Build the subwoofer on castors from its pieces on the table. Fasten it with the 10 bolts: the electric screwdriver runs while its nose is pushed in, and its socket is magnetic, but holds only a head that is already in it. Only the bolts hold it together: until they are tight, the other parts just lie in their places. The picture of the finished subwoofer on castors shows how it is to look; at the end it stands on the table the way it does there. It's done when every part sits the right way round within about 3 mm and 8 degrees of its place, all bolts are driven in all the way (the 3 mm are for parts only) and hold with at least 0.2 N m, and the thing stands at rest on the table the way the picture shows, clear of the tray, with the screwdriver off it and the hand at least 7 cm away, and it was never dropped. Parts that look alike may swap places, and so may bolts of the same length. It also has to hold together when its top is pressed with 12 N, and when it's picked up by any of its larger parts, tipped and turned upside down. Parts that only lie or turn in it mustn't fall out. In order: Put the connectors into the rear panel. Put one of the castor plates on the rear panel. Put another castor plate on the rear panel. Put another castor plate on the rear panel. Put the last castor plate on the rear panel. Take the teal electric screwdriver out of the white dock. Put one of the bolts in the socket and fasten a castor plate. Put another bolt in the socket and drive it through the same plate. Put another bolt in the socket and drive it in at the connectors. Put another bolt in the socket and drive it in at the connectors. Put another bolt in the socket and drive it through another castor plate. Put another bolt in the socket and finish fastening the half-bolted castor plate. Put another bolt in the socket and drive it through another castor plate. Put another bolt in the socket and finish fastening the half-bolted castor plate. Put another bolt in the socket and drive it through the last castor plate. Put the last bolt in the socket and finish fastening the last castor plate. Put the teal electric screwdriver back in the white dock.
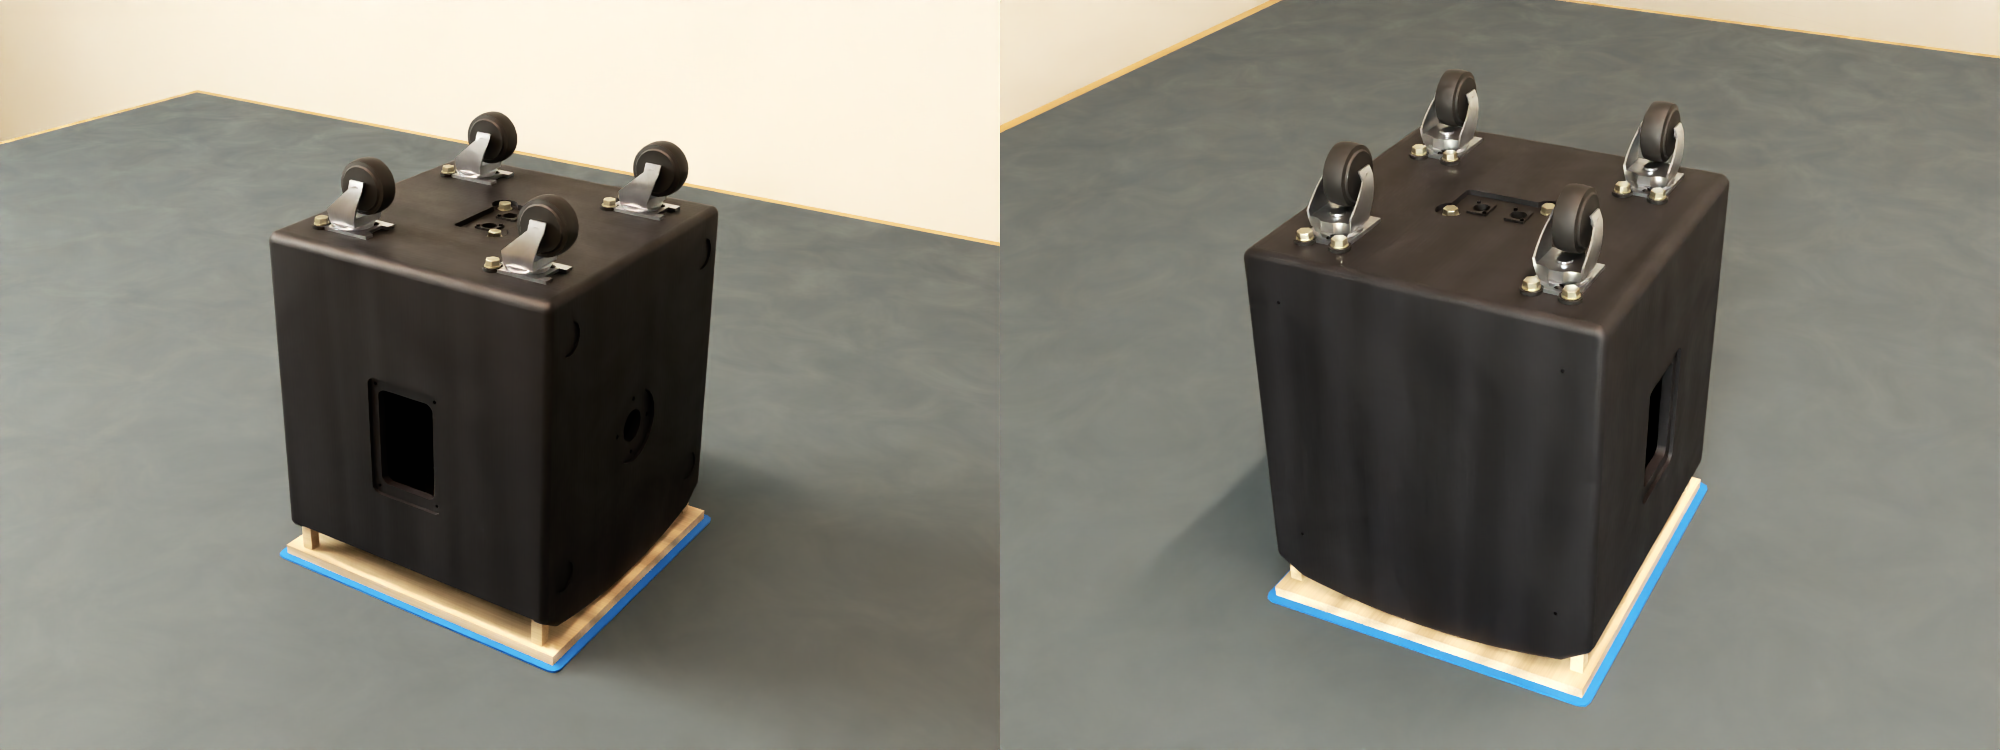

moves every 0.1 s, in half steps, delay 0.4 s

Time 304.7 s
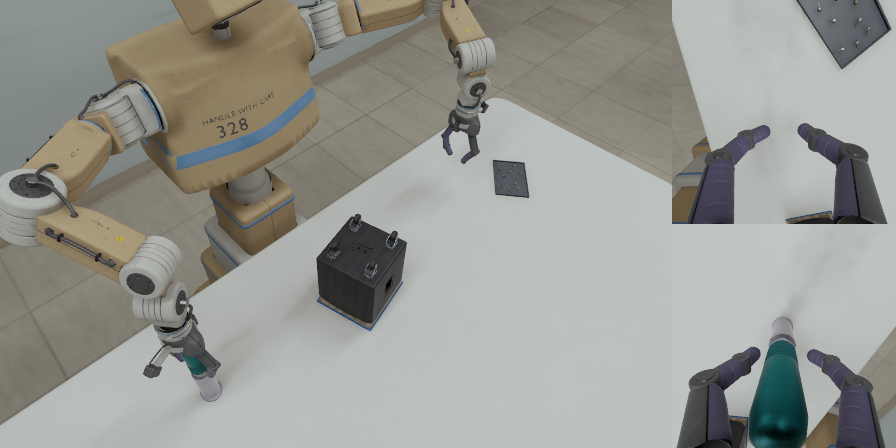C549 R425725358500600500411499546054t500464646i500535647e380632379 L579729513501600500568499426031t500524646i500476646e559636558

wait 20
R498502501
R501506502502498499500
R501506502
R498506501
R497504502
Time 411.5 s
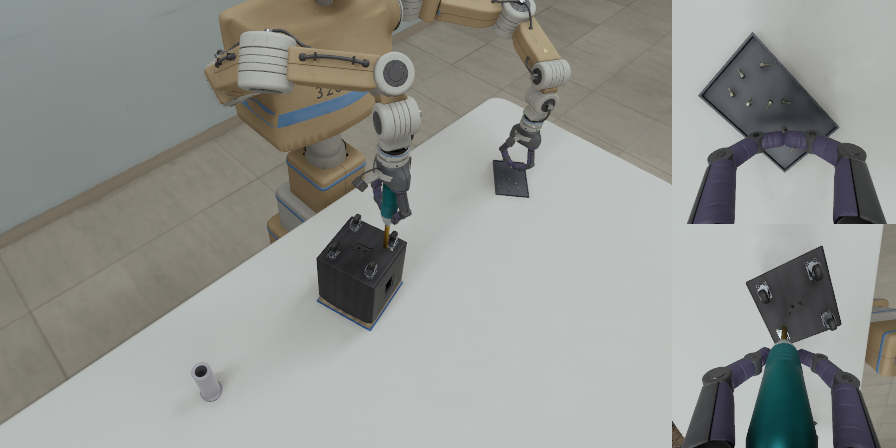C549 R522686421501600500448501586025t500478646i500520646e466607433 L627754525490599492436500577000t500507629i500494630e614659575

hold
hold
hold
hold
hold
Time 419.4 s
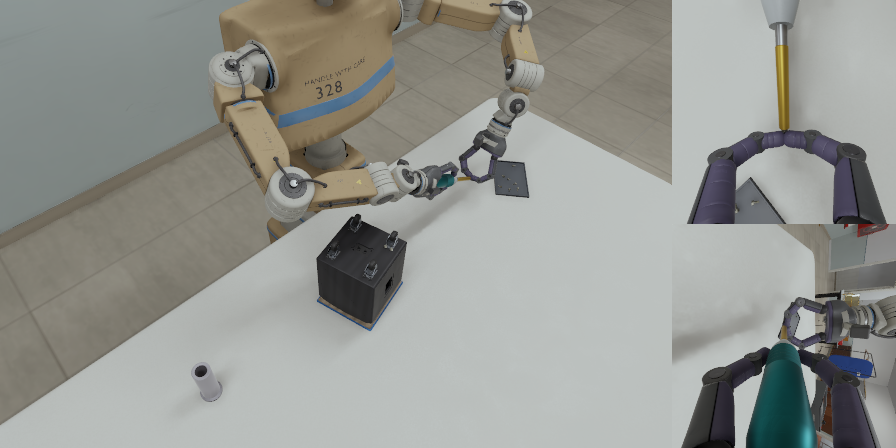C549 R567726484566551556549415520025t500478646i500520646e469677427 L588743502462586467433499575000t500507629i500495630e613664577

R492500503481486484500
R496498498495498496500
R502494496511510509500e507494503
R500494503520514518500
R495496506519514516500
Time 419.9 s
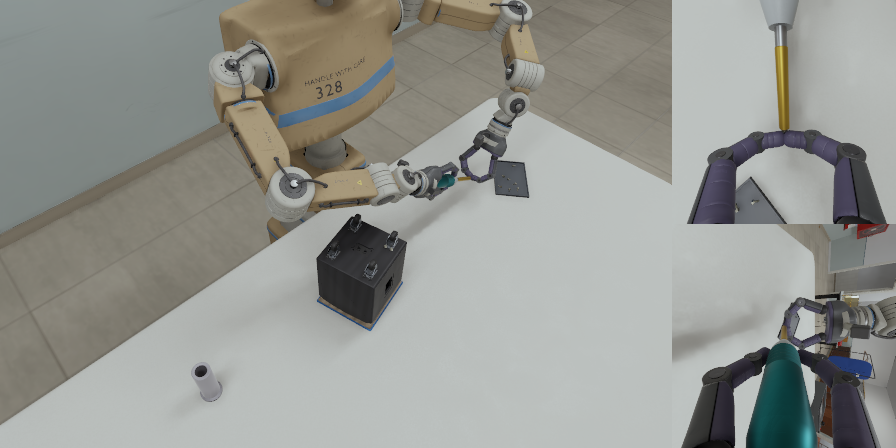C549 R567727483566550556545414524025t500478646i500520646e470677427 L588743502462586467433499575000t500507629i500495630e613664577

R494500502504504502500 Lt500496498i500508495
R497500495488492489500 Lt500497498i500507495
R499494498480484482500 Lt500499499i500504497
R500490503481484484500
R498492504496496498500
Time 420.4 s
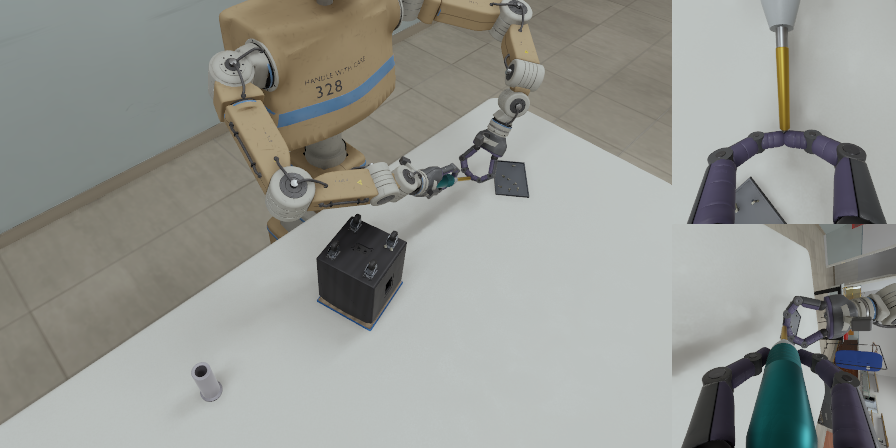C549 R567727484566551556554417512025t500478646i500520646e470677428 L588743502462586467433499575000t500507629i500495630e613664577

R497496500510510510500 L496498501t500498499i500505497
R497500500519514516500 L496496501t500497499
R498498501518514515500 Lt500496498i500506496
R498498501511510509500 L497496500i500507495
Lt500495497i500509494
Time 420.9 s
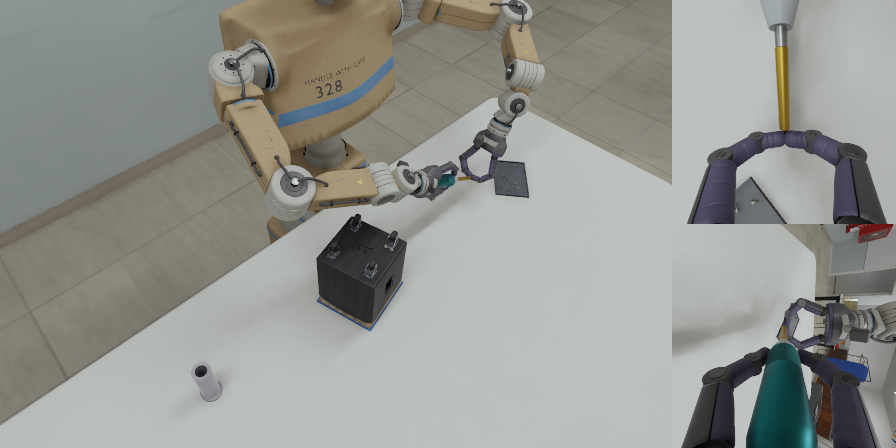C549 R568726483565550556546414524025t500478646i500520646e470676427 L588743502462586467433499575000t500508629i500495630e613664577

R497496500 Lt500497499i500506497
Lt500498499i500505497
hold
hold
hold
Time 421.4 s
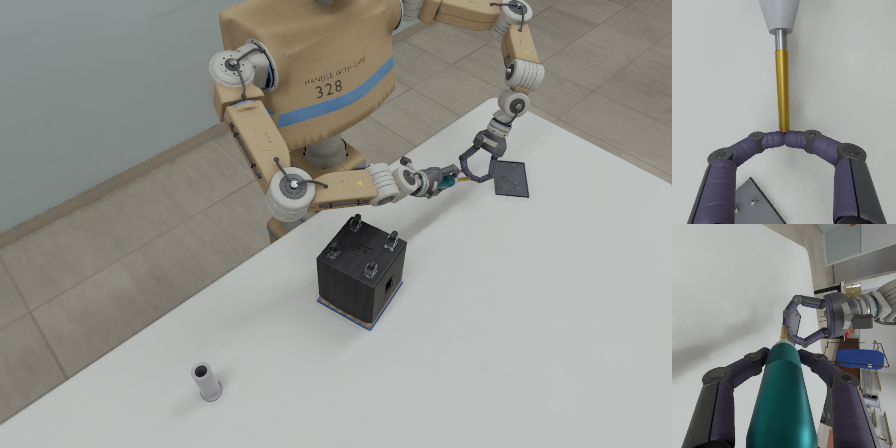C549 R568727484566550556555417511025t500478646i500520646e470678428 L588743502462586467433499575000t500507629i500494630e613664577

L497498500i500504497
Lt500499500i500502499
Lt500501500i500499500
L497498502t500503500i500497500
Lt500506500i500495500
Lt500507500i500490500
hold
Li500495500
Li500499500
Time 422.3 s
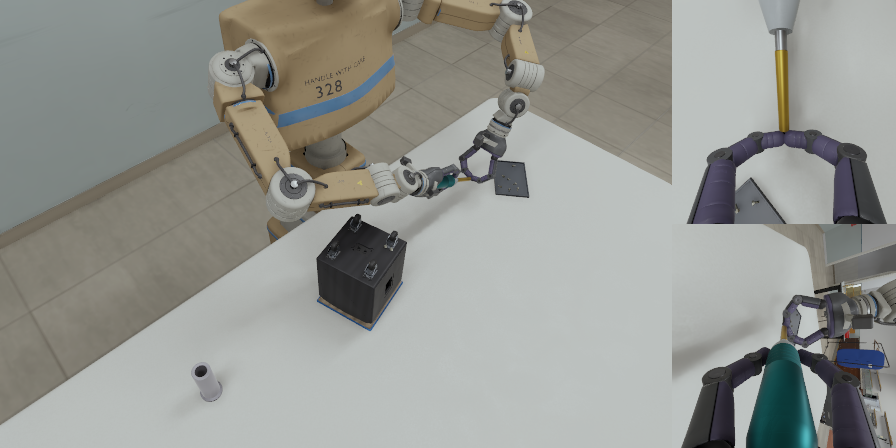C549 R568727484566551556555417511025t500478646i500520646e470678428 L588743501462586467433499575000t500508630i500494630e613664577

hold
hold
hold
hold
hold
hold
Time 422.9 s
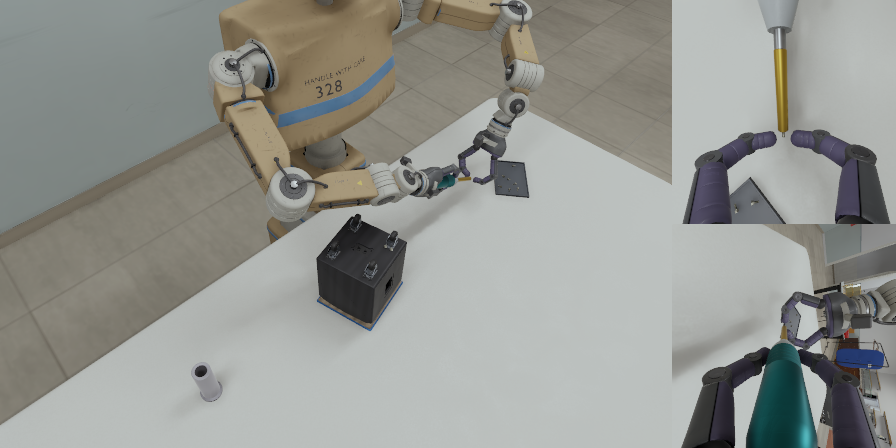C549 R568727484566550556555417511025t500478646i500520646e470678428 L588744502462586467433499575014t500515630i500485630e613664577

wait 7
R488490494
R478482486
R471474476497498500500
R470466475493494500500
R467446470478488500500 L504496502502506496500
R462426463464482498500e493410466 L513496505506512491500
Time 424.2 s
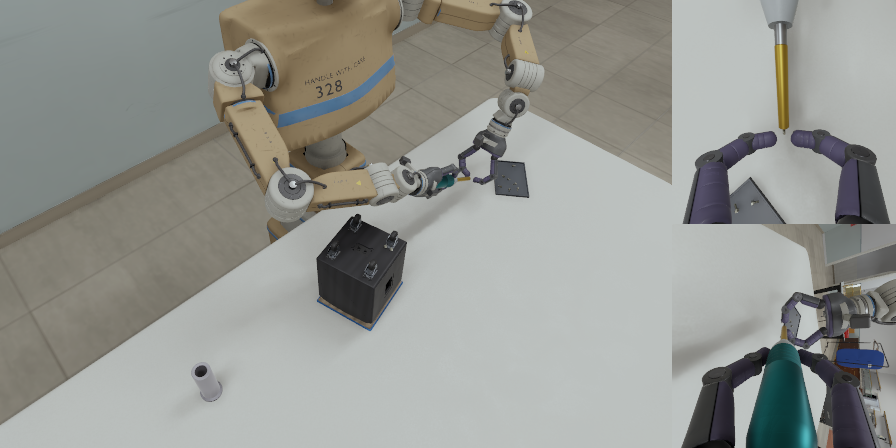C549 R567726483566551556555417511025t500478646i500520646e469678428 L588744502462586467433499575014t500515630i500485630e613664577

R459412455457474498500 L529496509513526481500
R460408453454470500500 L546496514519538472500
R458408454455468502500 L564494521519544465500t500498499i500503499
R455408453453466503500 L579494530518546463500t500496498i500506497e493458444
R457410457456464504500 L585502534513538469500t500495498i500508497
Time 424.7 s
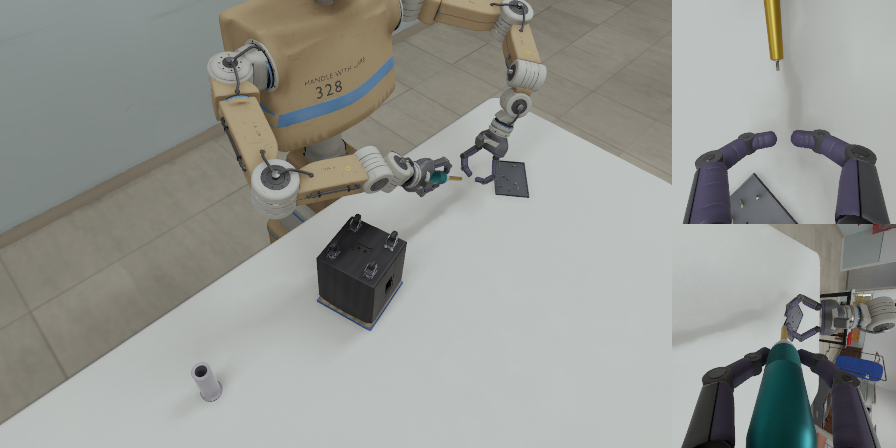C549 R558714474561560552551420532025t500478646i500520646e464667421 L591744503464589472438500579014t500515630i500485630e613663575

R460408457459462504500 L586512533508526477500t500501501i500499501
R459416455461462508500 L586520533505512487500t500502502
R456420450462460509500 L585522531501504494500
R453432447464458511500 L571524528
R447440442464456511500e498418543 L556524524
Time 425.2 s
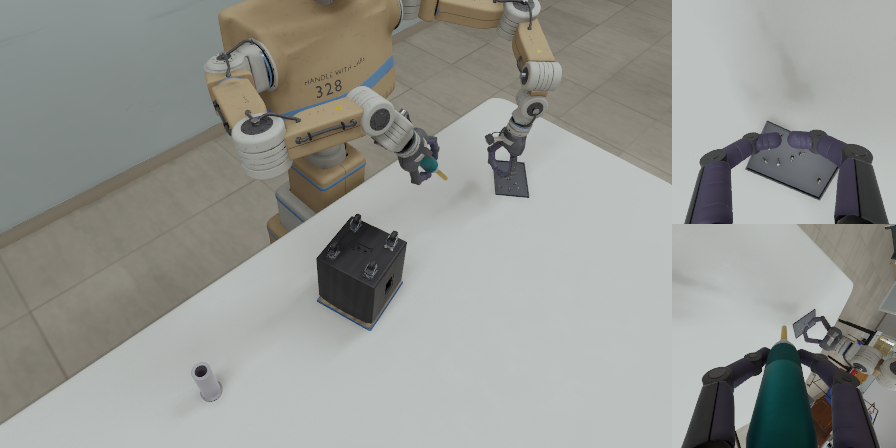C549 R548691461547579540536442573025t500478646i500520646e462637418 L610745510484599495470500596004t500511628i500491628e612654563

R442456438466456511500e493420546 L535522515500500497500
R438468436468456513500 L517520510
R436480433468456513500e493436546 L503514505
R434490429469456515500 L498510501
R432492428473456517500
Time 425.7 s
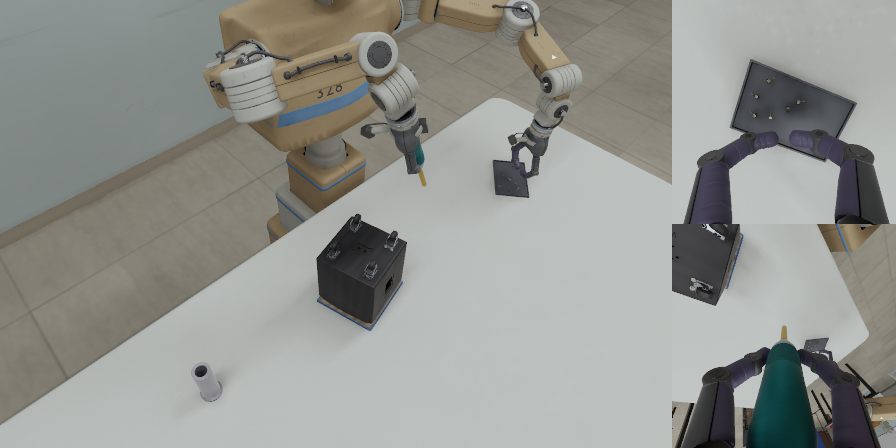C549 R536674446528593525506472596025t500478646i500520646e461614426 L629752517486599497474500596010t500514630i500487630e612657561

R436494425477458519500e508470533 L496498501
R450506442481468515500 L496498501
R465516461488478511500
R477530477493488507500
R489538488497494502500
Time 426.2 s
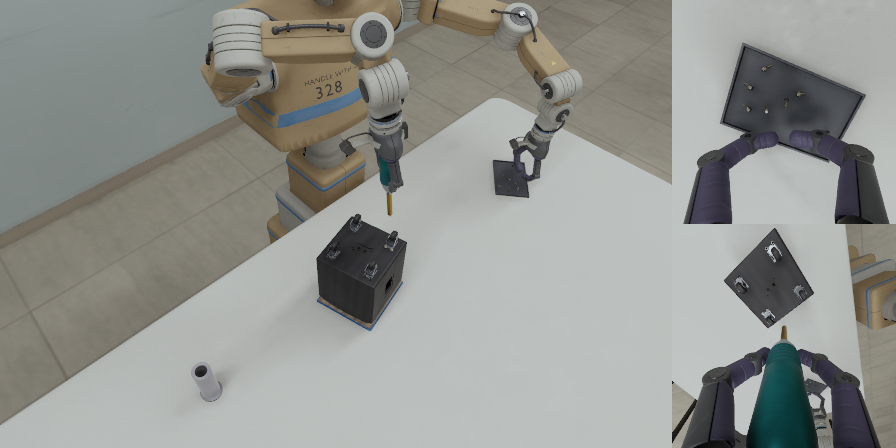C549 R520671428509599508469495595025t500478646i500520646e457600436 L631755518487599497474500596010t500514630i500487630e611659559

R494542495
R497534500
R497518502
hold
R497496502
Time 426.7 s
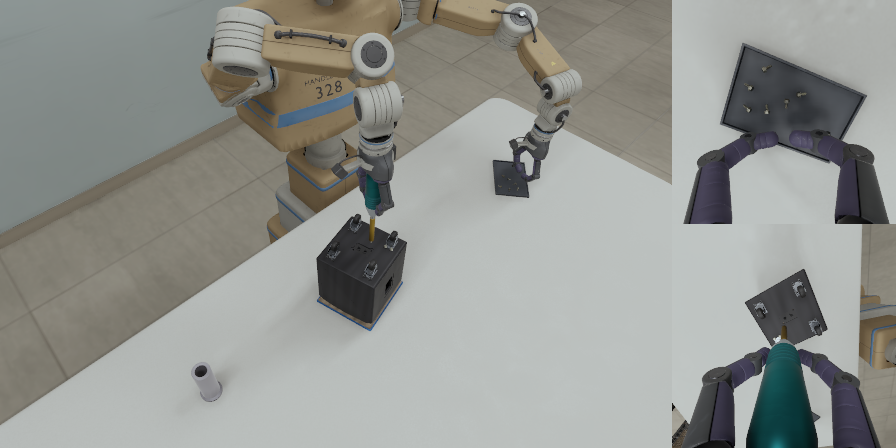C549 R514678419502600501455499589025t500478646i500520646e458599436 L631755518487599497474500596010t500514630i500487630e611659559

hold
hold
hold
hold
hold
hold
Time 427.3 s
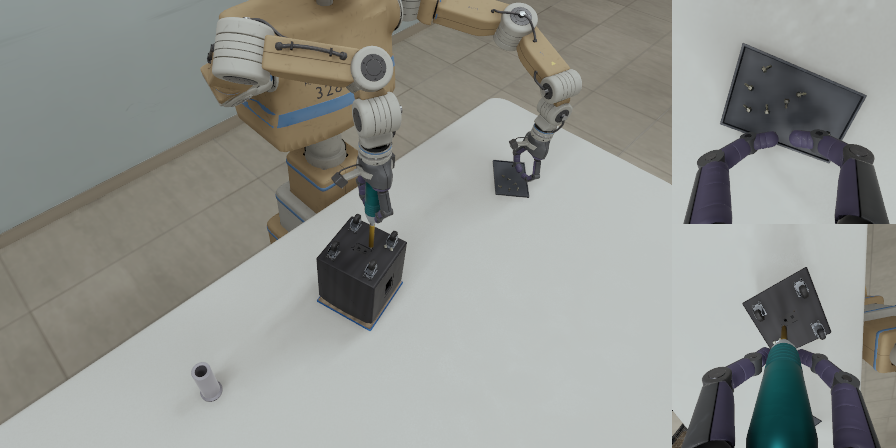C549 R514682419502600501455500589025t500478646i500520646e457602433 L631755518487599497474500596010t500514630i500487630e611659559

hold
hold
hold
hold
hold
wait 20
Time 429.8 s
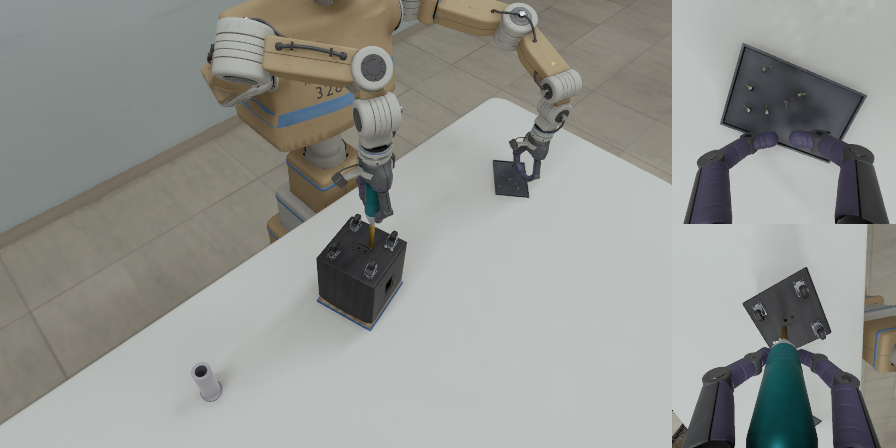C549 R514682419502600501455500589025t500478646i500520646e457602433 L631755518487599497474500596010t500514630i500487630e611659559

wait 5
R498498501
R498504501
R500508503498500501500
R498508501
R497504502
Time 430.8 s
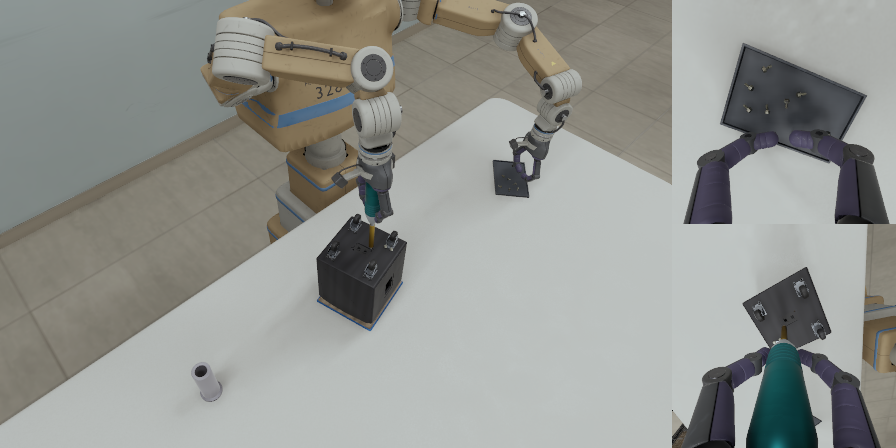C549 R514682419502600501455500589025t500478646i500520646e457602433 L631755518487599497474500596010t500514630i500487630e611659559

hold
hold
hold
hold
hold
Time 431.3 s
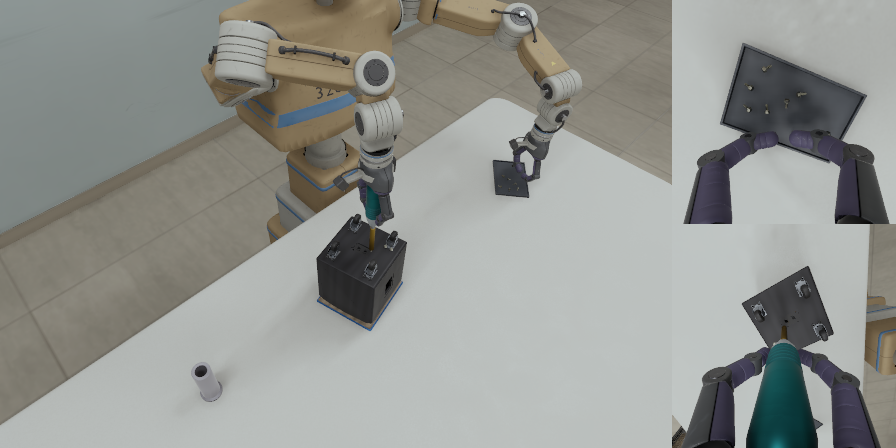C549 R514685419501600500455500589025t500478646i500520646e458603433 L631755518487599497474500596010t500514630i500487630e611659559

R497498500
R496500501
R497500502
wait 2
R496496501
R497496500
hold
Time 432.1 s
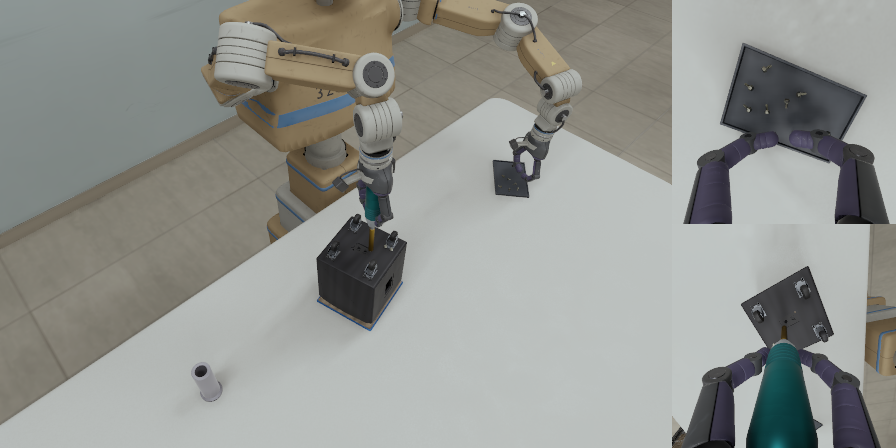C549 R514685419501600501455500589025t500478646i500520646e458603433 L631755518487599497474500596010t500514630i500487630e611659559

hold
R495496503
hold
R497496502
R497498500
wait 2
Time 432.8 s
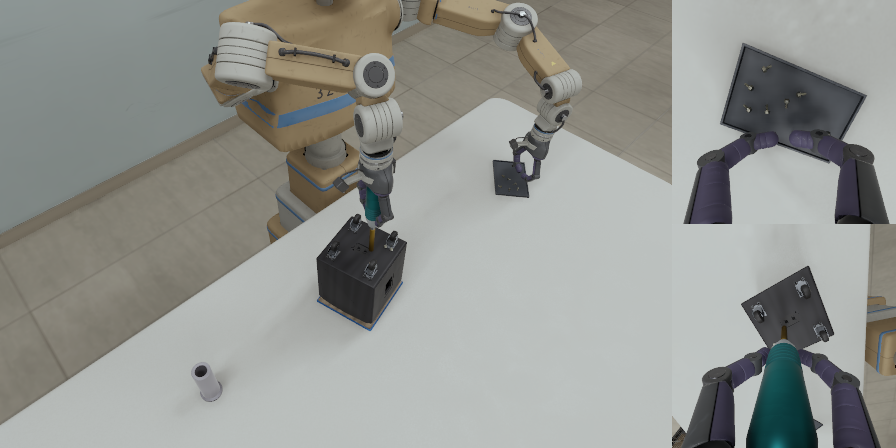C549 R514685419501600501455500589025t500478646i500520646e458603433 L631755518487599497474500596010t500514630i500487630e611659559

Ri500463479
hold
R497496502500502500500
hold
R498496501500500500500
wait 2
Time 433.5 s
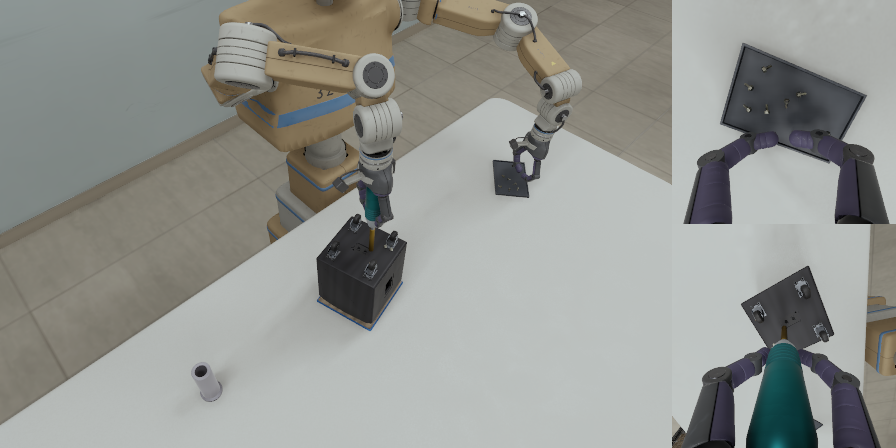C549 R514686419501600501455500589025t500478646i500520646e458603432 L631755518487599497474500596010t500514630i500487630e611659559

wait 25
R497494502
hold
R495494503
R495498503
R497498500
